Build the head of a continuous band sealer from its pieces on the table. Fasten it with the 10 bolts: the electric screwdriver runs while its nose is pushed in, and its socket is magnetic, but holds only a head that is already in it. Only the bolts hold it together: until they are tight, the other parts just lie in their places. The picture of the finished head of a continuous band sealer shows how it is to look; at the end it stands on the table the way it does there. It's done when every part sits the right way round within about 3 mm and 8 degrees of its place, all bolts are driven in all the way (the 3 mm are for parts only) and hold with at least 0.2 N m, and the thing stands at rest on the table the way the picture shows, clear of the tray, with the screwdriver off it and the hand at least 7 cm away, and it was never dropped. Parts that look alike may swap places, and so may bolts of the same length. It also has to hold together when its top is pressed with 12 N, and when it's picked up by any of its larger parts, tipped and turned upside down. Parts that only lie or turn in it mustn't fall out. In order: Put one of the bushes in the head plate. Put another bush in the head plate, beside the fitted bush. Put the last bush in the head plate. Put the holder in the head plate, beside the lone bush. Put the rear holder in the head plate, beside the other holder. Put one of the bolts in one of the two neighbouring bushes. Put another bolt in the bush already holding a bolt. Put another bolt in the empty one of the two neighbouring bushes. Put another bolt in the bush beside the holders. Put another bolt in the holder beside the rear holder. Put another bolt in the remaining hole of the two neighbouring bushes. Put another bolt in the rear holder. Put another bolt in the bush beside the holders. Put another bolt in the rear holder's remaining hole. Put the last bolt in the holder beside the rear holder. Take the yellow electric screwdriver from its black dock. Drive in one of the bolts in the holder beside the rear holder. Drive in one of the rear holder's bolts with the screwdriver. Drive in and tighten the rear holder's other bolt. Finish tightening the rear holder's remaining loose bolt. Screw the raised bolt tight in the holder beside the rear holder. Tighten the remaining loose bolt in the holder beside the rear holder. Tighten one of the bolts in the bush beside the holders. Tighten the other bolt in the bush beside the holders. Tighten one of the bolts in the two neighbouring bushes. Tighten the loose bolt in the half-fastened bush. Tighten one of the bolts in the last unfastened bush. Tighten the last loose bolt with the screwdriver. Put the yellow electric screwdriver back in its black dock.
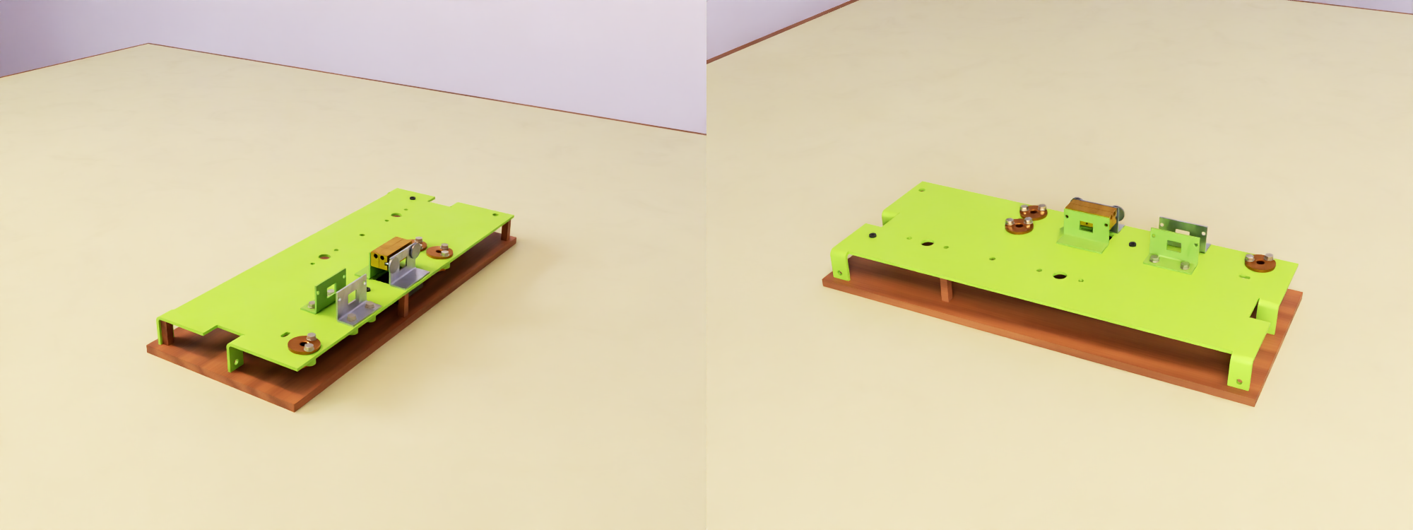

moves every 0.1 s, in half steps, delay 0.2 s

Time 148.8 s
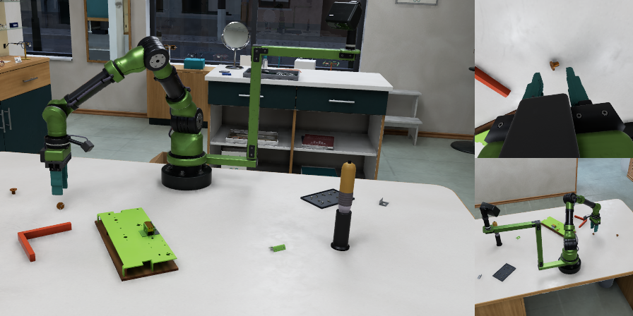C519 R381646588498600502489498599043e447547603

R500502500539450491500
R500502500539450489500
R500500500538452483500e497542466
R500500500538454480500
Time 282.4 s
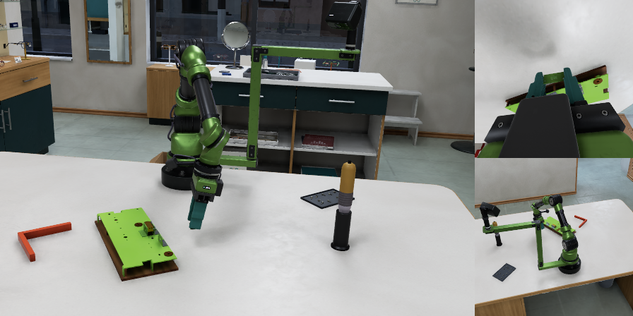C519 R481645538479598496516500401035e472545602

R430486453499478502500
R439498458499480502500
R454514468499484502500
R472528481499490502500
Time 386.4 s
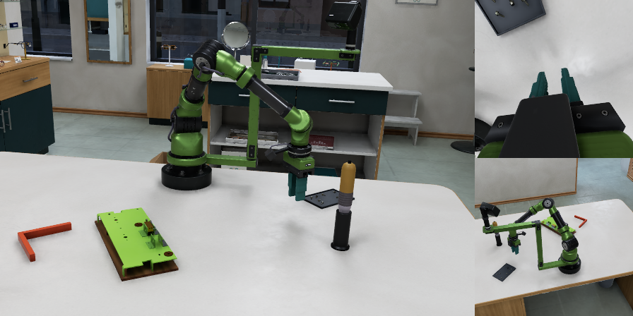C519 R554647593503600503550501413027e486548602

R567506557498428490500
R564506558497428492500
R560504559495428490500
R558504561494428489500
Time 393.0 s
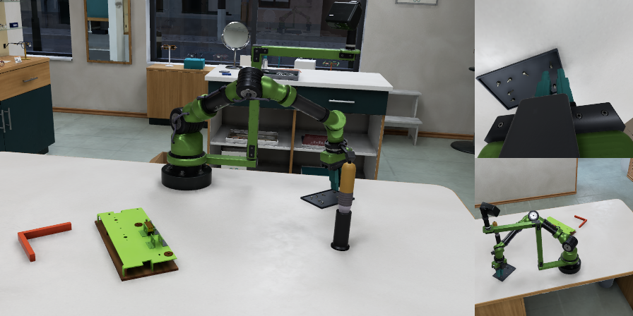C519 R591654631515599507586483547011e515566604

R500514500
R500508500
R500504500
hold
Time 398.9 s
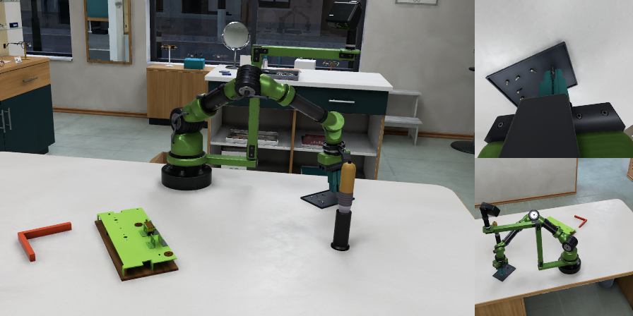C519 R587654626512599503591488539006e514564604

R430494422487526521500e471480494
R429492423486526519500
R426492426486524519500
R424492429486524519500
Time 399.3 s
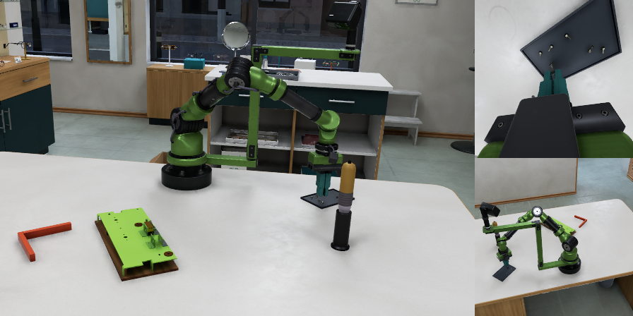C519 R573652610498600494598504522006e507559603

R421492429484524518500
R420492431483524517500
R418492432483524517500
R417492437481524516500
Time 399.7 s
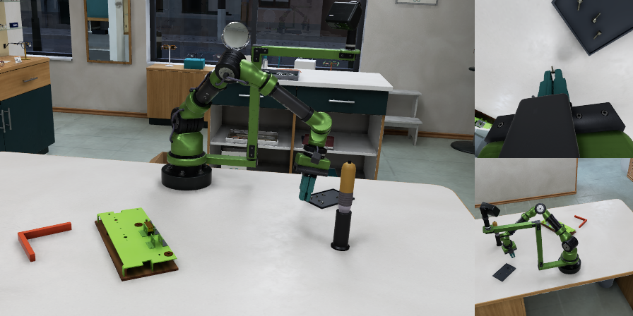C519 R558650596484598486598517505006e501554604

R415492440481524516500
R414492444481524516500e475486502
R414492444480522514500
R414492447478522513500
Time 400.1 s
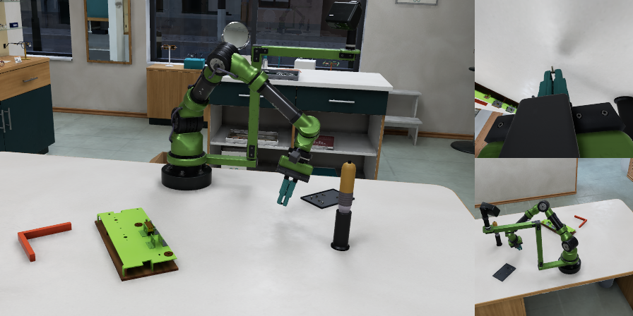C519 R538648581468592477594528482006e495549605

R411492450478522513500
R409492453477520514500
R407492454475520513500
R407492457474520512500
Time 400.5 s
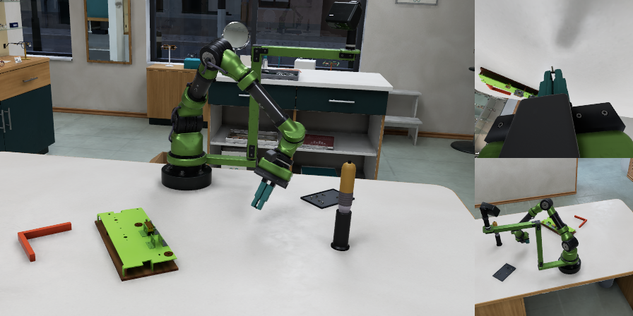C519 R519646569455584469587532462006e490546606

R405492460474520512500
R404492465474518512500
R402492466472518511500e480496496
R403492469472518511500
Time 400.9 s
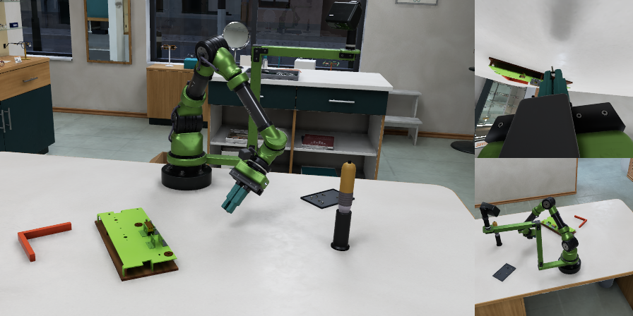C519 R498645560443572462577531443006e487544607

R401492470472518511500
R402490473471516509500
R402490476470514511500
R402490479468514509500
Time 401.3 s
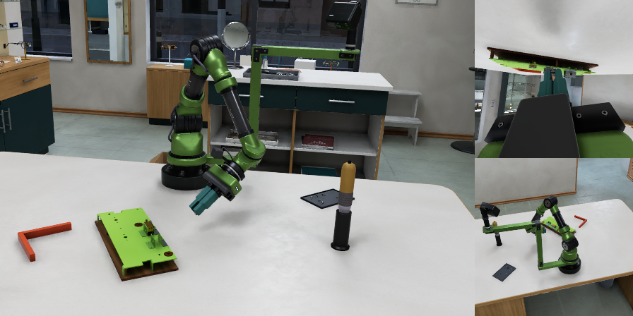C519 R479643554433561457567524430006e483544606

R401490483468514509500
R408494487469512508500
R420498489472510508500
R443508493479506506500
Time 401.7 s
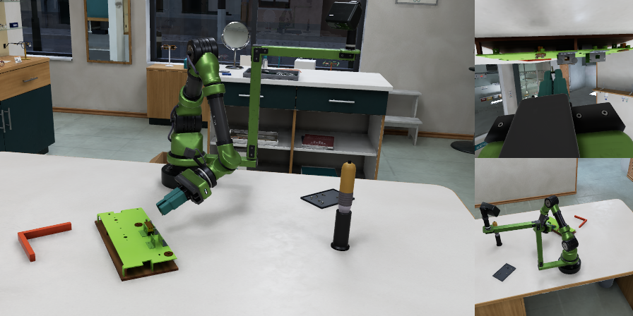C519 R458641550425545452558511419006e481545604

R469518497489502504500e494522474
R487520500
R496518499
R500512500
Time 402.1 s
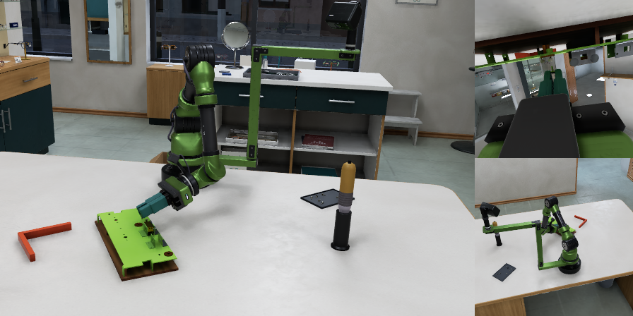C519 R445643548421534450554500416006e479549599

hold
hold
hold
hold
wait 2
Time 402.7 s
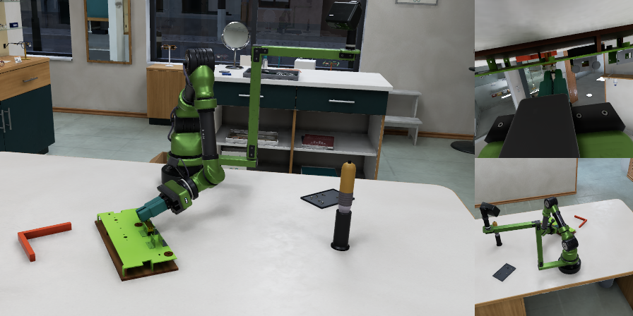C519 R444645548421534450554500416006e479551597

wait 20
R500502500
R501506498
R501506498
R500506500
R502506501
R502508501
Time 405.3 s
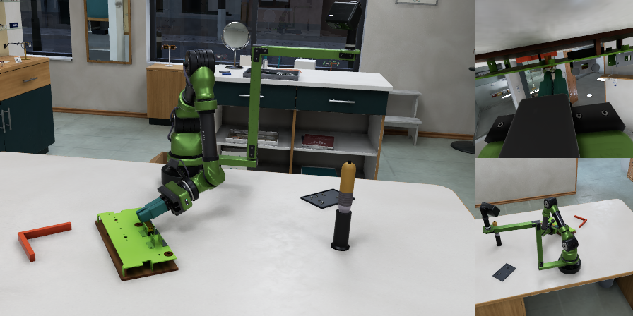C519 R445646548421534450554500416006e480552596

hold
hold
hold
hold
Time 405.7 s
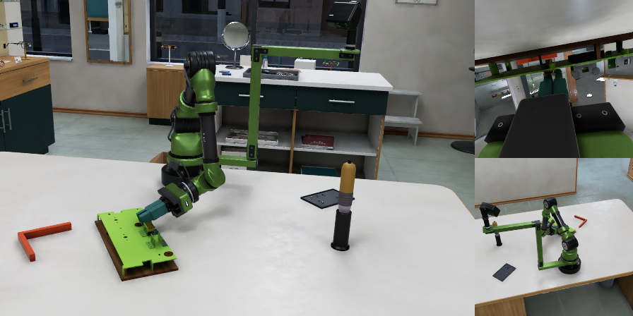C519 R445647548421534450554500416006e480553595

hold
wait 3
R500500500500502500514
R500500500500502500504
R500500500500500500500
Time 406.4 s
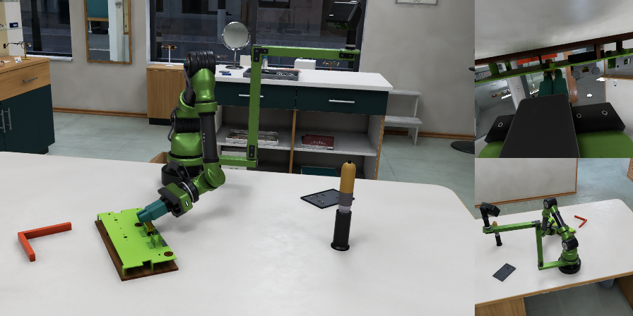C519 R445647548421534450554500416006e480553595

R500496500
R500492500
R500484500
R500478500
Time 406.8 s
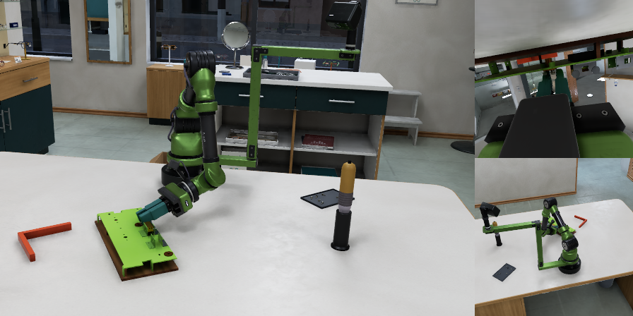C519 R445647548420534450553500415010e480553595

R500476500
R500480500500500500517
R500486500
R500494500
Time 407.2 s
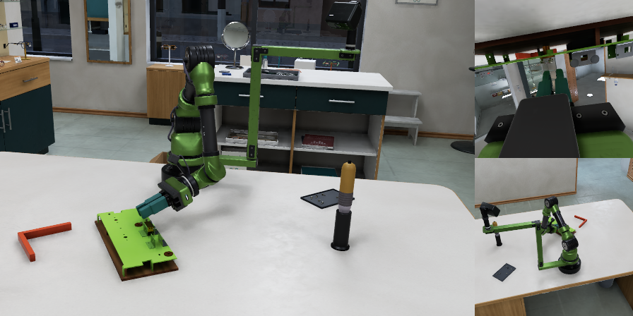C519 R445642548420534450553500415010e479549598

hold
hold
hold
hold
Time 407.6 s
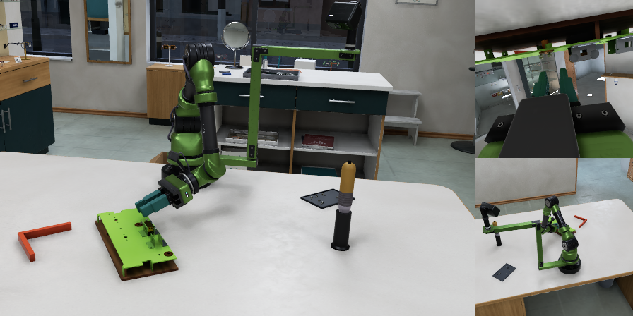C519 R445641548420534450553500415022e479548600

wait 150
R500498500
R500492500
R504484501
R524478497
R546474492500498500500
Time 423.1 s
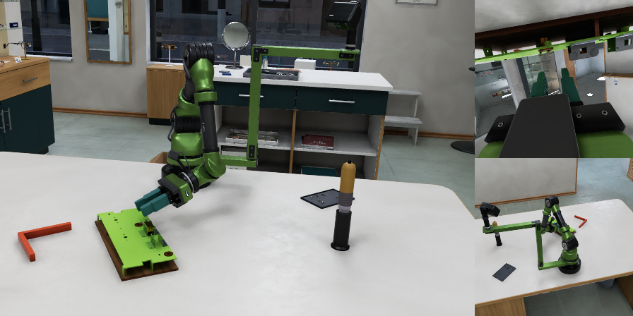C519 R445640548420534450553500415027e479547600

R569476488
R586484487501498498500
R597490486
R598494487500496500500e535516496
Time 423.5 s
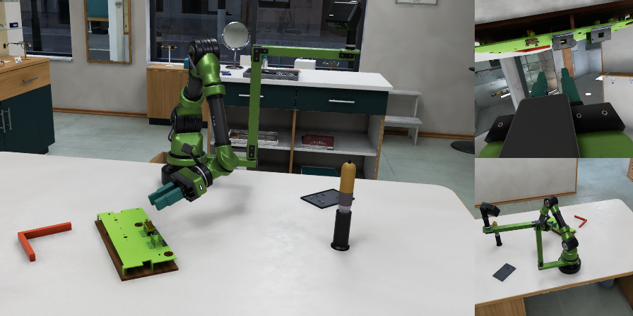C519 R456635546421534449554500416027e482545604

R598496487500496500500
R597496489501496498500
R599498493501494498500
R599502498501494498500
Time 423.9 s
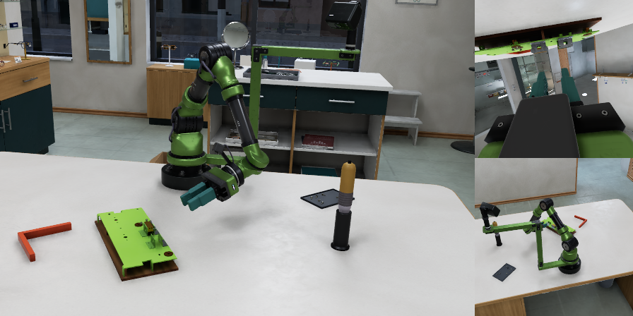C519 R475634544422535448556500417027e490548604

R599504501501494498500
R598506503501492498500
R598508508503490497500e539524504
R599508514503488497500
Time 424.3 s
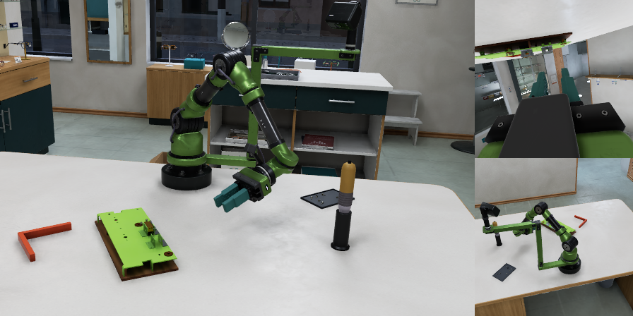C519 R499634543425537445560501420027e500553604

R596510520503486497500
R594512523504484495500
R594512526502482494500
R596512530502480494500e529518515
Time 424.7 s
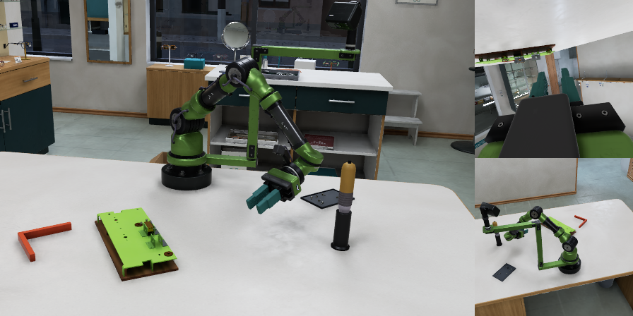C519 R518636546430539440566501425027e509558606

R593512536502478494500e522518505
R591512541504476493500e517518502
R587514549504472493500e514516502
R586514553504470493500e511516499
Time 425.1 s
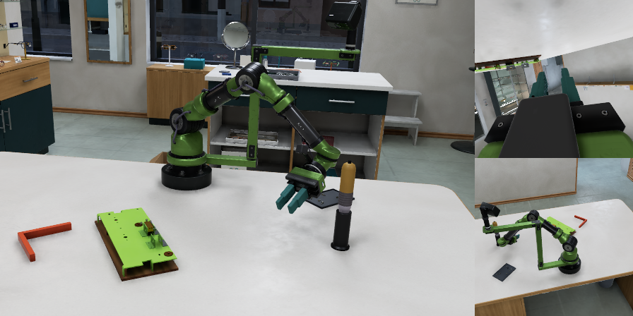C519 R541639554443544430577499437027e516562609

R577516561504468493500
R568514569502468494500e510508503
R557514578501468493500
R547514583501470493500e506506502
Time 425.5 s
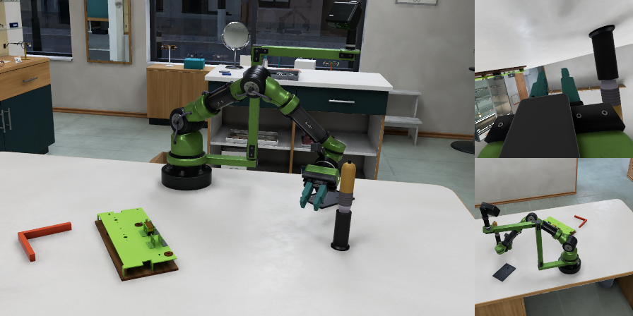C519 R559642566463548421589496455027e519565610

R538510588501470493500
R525510590501472493500e508502509
R517510594500472494500e509506508
R508510594501476496500
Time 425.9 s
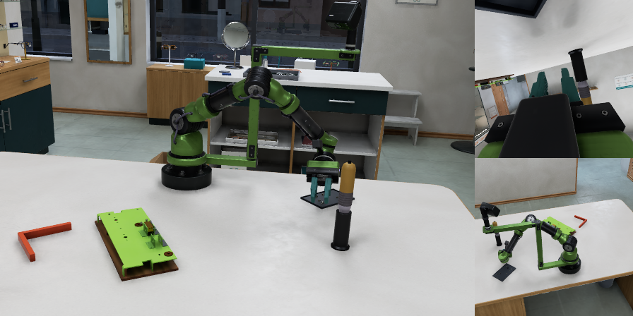C519 R568644585484550415597492477027e521566611

R501510596500478497500e517508517
R496508597498480496500
R492510583498482496500e521514518
R494512566500486497500e519524509
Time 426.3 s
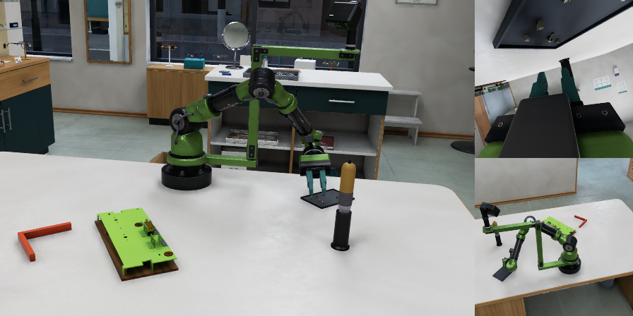C519 R569646606502550414599489495027e524567614

R494514540e515528497
R497512519500498500500
R500508506
R500504500
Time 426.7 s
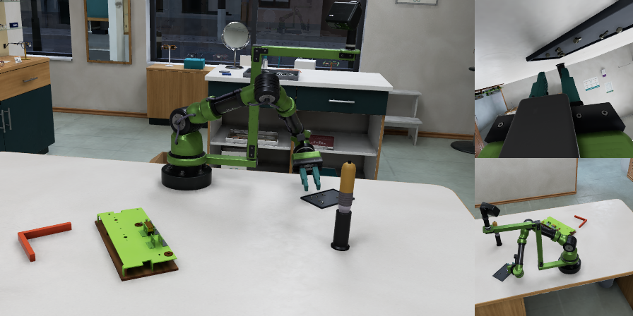C519 R568649618510550414599487503027e528571617

hold
hold
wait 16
R500502500500500500484e500508494
R500508500
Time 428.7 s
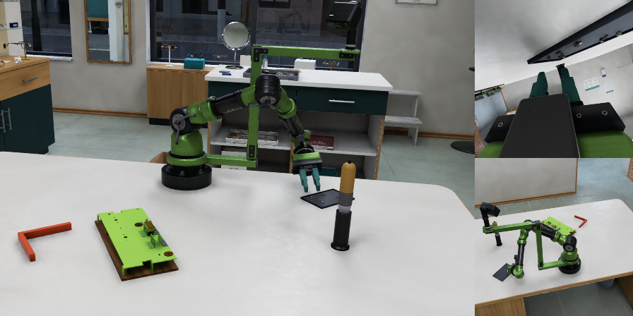C519 R568649618510550414599487503027e528572617

R500514500500502500500e505520494
R500518500500504500500
R499520502500504500500e509530492
R499518502
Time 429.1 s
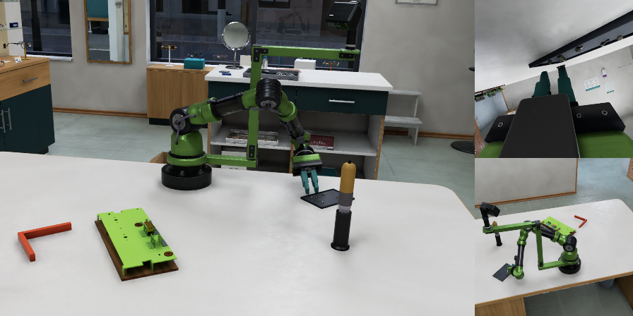C519 R568652618509550414599487502011e529575616

R500514500500502500500
R500510500
R500506500
hold
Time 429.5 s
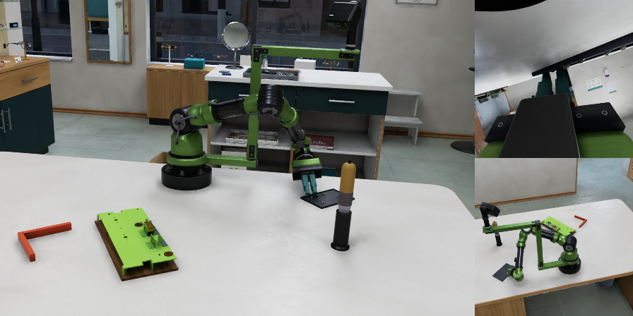C519 R568655618507550414599487501011e531579615

hold
R500504500500500500489
hold
hold
hold
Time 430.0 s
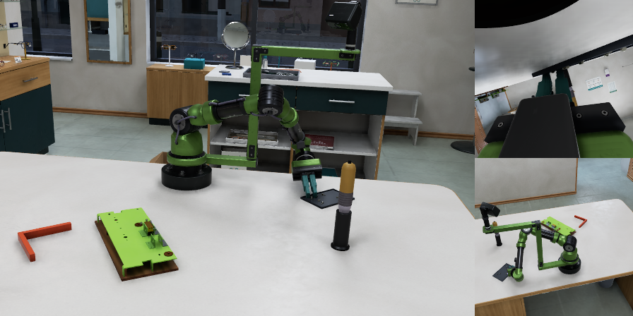C519 R568655618507549413599487500011e531580616

hold
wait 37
R500496500
R500488497503498497500
R492480482508502488500
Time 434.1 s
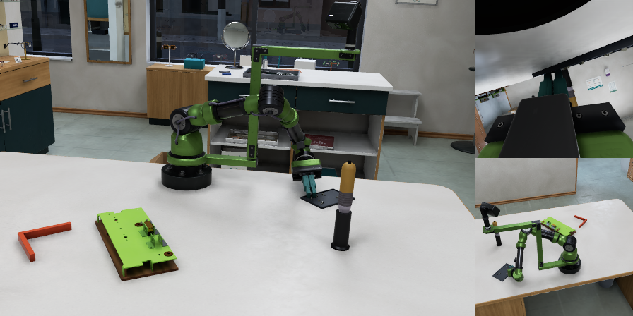C519 R568655618507549413599487500006e531580616

R482478463512506476500e455470454
R472482444519512466500e433462437
R465490427525516456500e411462423
R457494418529518451500e392462420
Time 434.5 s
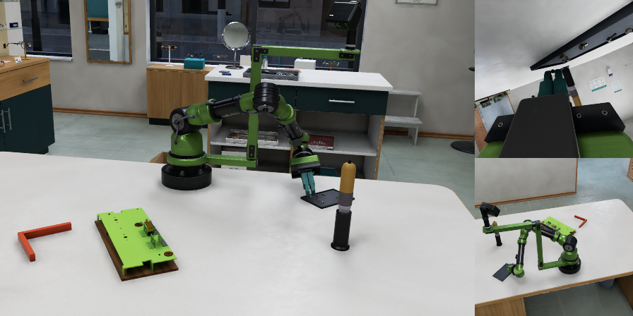C519 R566652614510553416597478498006e526576610

R453496420530518452500e378462430
R450496420531520455500e371462444
R447496420531522458500e363470456
R447498423533524462500
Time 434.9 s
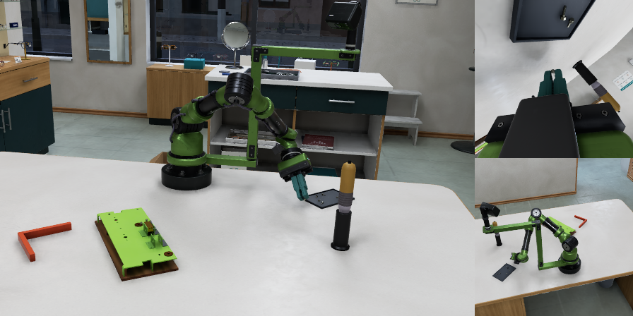C519 R557650598521564426583449479006e503567594

R447498423533524465500
R446496422530526468500
R443494422530528471500e351542486
R440496422531530474500
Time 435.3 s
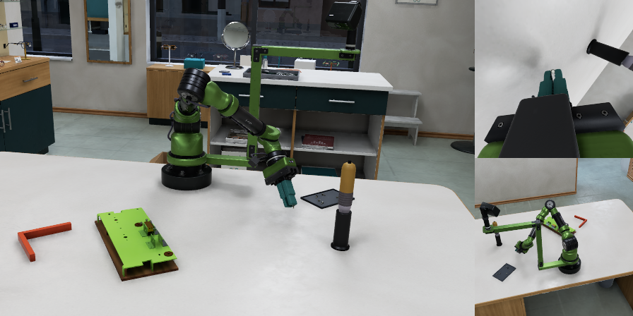C519 R546649581529573438560436452006e472566584

R436498424531532476500
R435496425530532478500e394544519
R434496427530534481500
R431498427529536485500
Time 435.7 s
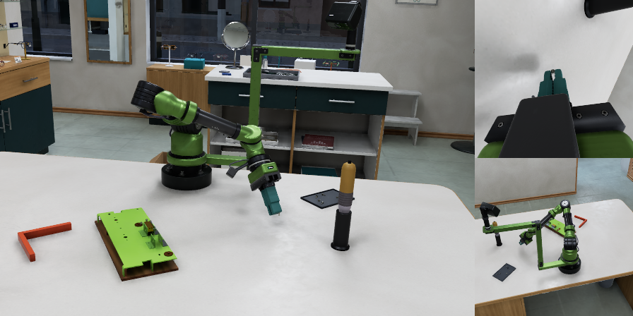C519 R533648565532580450533441427006e443575584

R431498430529538488500e448526521
R428496433528540489500
R427496435525542492500
R426498436524544494500e481510510
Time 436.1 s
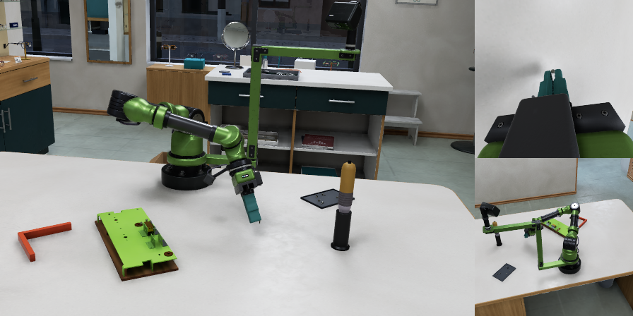C519 R519648549531586460505456410006e427582589

R423498436524546497500
R420498436521548500500
R420496439520550501500e503498500
R418496442519552503500
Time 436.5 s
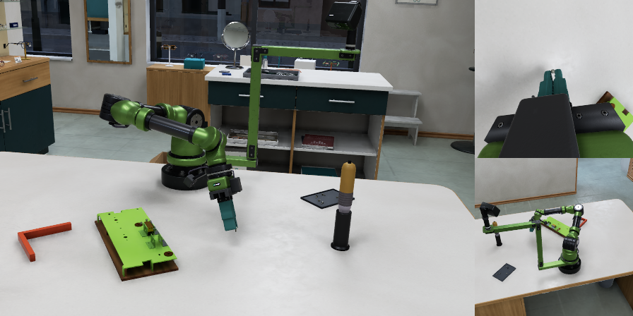C519 R503647535523592468472474407006e422584591

R416496444517552502500
R417496447515554505500
R417498452513554506500e516496490
R430502461510544506500
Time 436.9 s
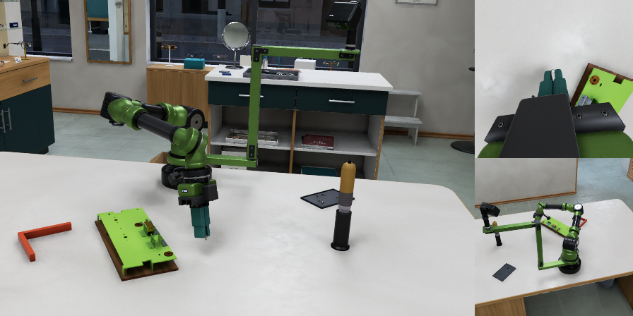C519 R485646522511596475439487422006e423583591

R450508473507530504500
R472512484503518503500
R490512494
R498508499
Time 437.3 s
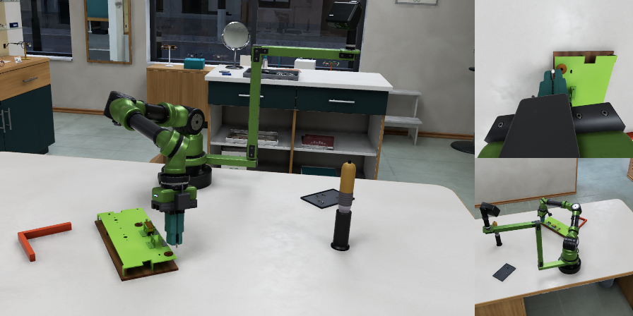C519 R470647514501598481418490444006e426583589

hold
hold
hold
hold
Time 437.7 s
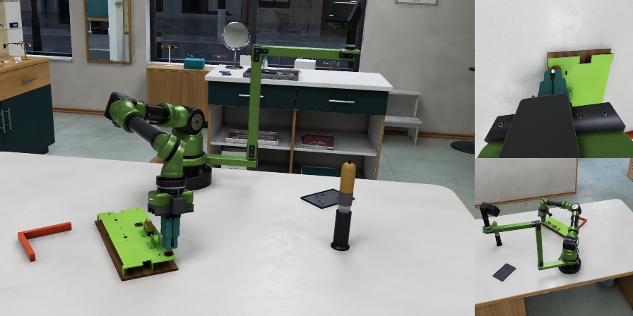C519 R469648513500598482416490447006e426583588

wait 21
R500504500
R500506500
R499508502
R499506502
R500506500
